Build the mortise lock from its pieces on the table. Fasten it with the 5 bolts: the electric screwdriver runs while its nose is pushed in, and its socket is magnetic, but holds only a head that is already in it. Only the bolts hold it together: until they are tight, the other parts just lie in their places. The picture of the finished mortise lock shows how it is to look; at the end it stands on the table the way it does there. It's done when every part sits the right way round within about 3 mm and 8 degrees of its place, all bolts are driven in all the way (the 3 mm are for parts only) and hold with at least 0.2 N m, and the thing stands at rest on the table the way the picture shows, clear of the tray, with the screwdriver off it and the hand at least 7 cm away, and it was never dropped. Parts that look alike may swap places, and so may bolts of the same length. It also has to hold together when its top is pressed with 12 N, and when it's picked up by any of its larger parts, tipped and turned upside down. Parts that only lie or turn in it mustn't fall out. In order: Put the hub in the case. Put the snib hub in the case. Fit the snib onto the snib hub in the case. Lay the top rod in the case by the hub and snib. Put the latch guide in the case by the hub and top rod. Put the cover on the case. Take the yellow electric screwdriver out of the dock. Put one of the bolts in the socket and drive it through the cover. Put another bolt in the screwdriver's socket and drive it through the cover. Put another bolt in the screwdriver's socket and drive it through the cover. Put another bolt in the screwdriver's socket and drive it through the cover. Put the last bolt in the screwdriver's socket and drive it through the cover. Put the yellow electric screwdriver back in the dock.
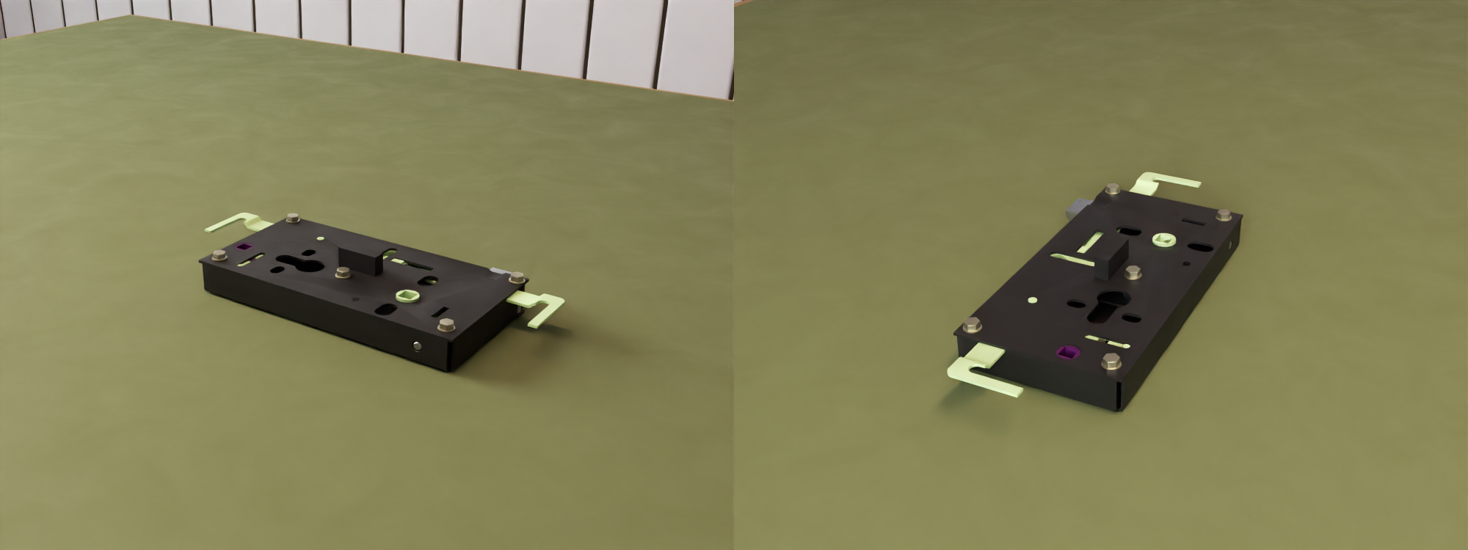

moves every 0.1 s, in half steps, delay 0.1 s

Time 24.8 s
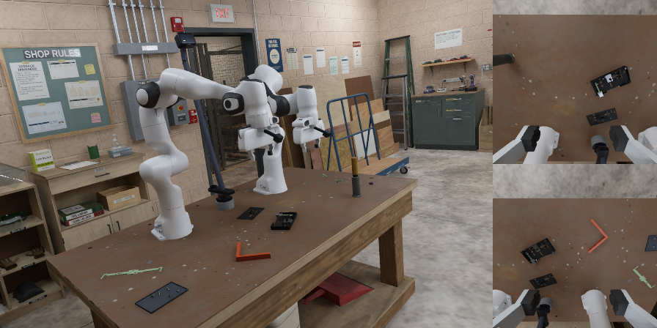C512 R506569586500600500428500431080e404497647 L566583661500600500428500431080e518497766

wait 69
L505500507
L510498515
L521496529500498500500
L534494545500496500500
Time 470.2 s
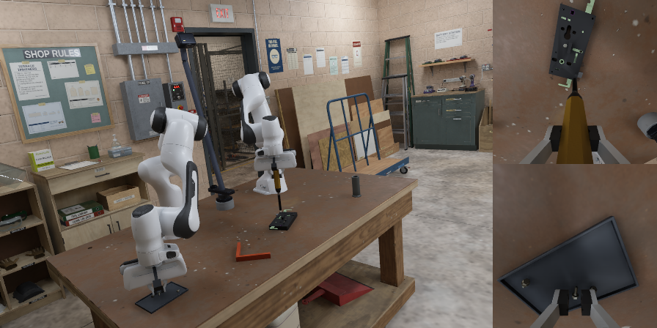C512 R406657516499600500405499468014e430528598 L522612665500600500401500512028e507499765

L502500503
L504500502
L506502498
L501502494e501500492
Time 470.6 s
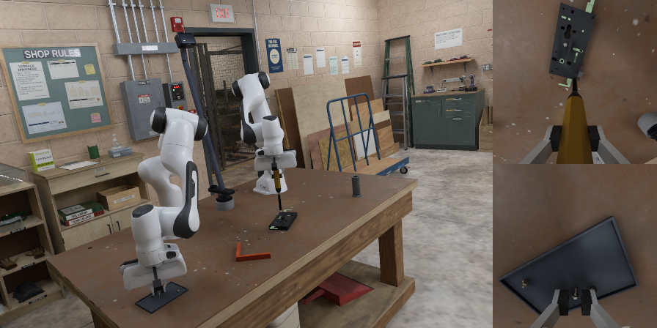C512 R406657516499600500405499468014e430528598 L522612665500600500401500512028e507499765

L497500495
L494498499
L497498502
L500498503
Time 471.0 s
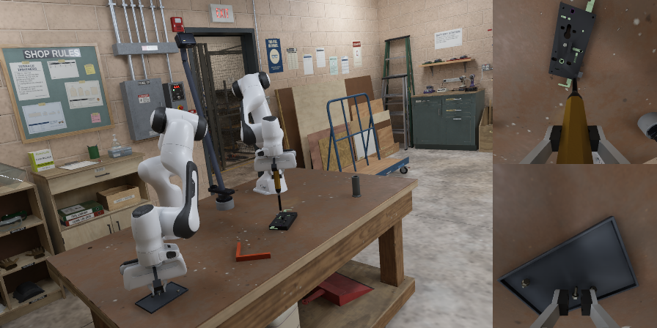C512 R406657516499600500405499468014e430528598 L522613665500600501401500512028e507499764

L504500502
L504500499
L504500495
L499498496
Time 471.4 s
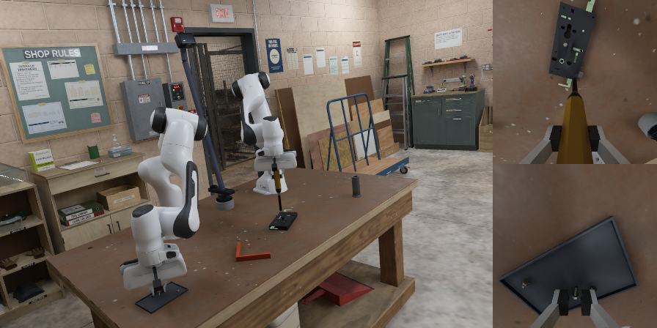C512 R406657516499600500405499468014e430528598 L522613665500600500401500512028e507499765

L495500496
L494500502
L496500505
L501500504
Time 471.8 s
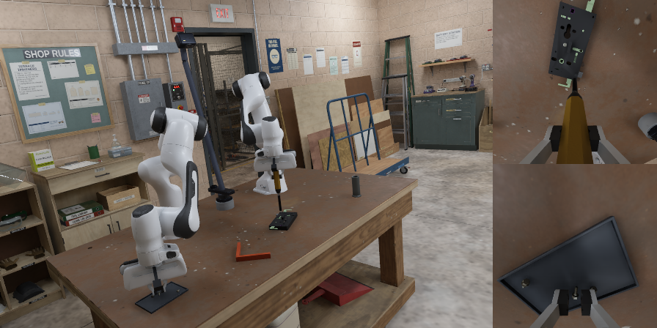C512 R406657516499600500405499468014e430528598 L521613666501600500401501512028e506499765

L506502501
L503502498
hold
L497500500
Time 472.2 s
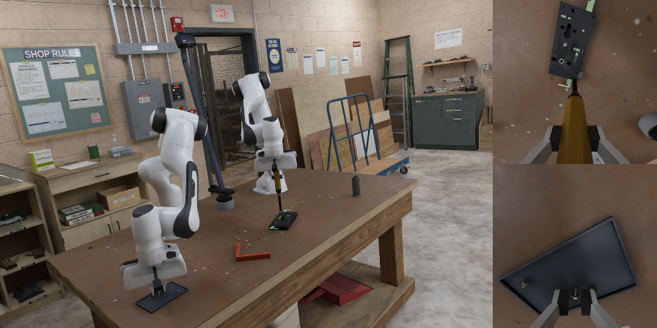C512 R406657516499600500405499468014e430528598 L522613666500600500401500512028e507499764

hold
hold
hold
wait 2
L499502498
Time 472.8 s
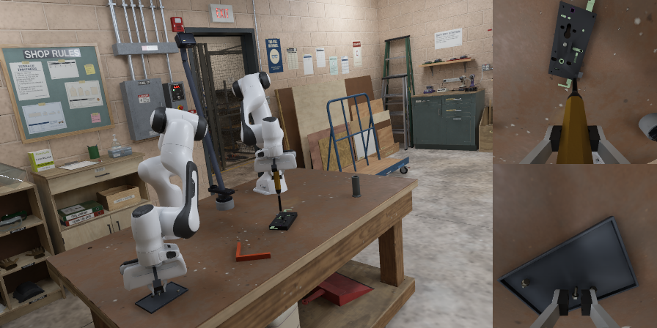C512 R406657516499600500405499468014e430528598 L522614666500600500401500512028e507499764

L499504498
L500506500
L500508500
L500510500
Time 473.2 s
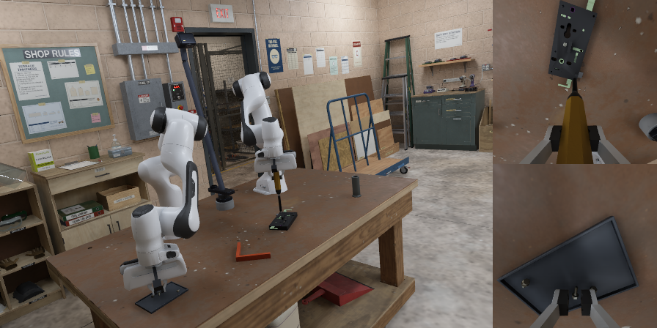C512 R406657516499600500405499468014e430528598 L522614665500600501401500512028e508499764

L500510500
hold
L500508500
hold
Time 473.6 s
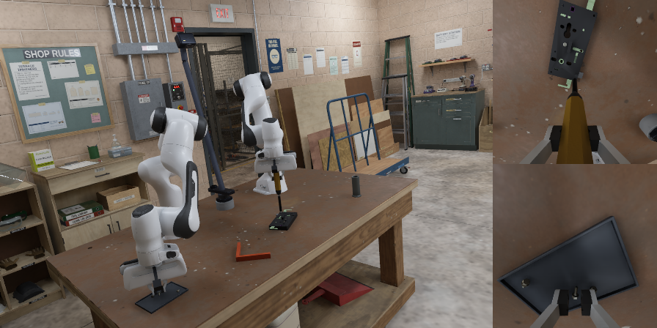C512 R406657516499600500405499468014e430528598 L522615665500600501401500512028e509499763

L501508502
L501510502
hold
hold
